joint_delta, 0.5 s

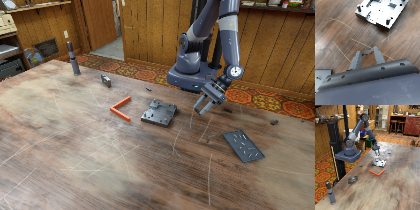R joints -47 42 108 -62 49 137, 419 166 799, 49 -45 -75, -64 -77 3, 38. Torso joints 430. Base. Camera 1108 249 1318, -74 -32 -60, -41 91 2

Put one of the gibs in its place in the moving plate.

R623420492692445134490 B500500500
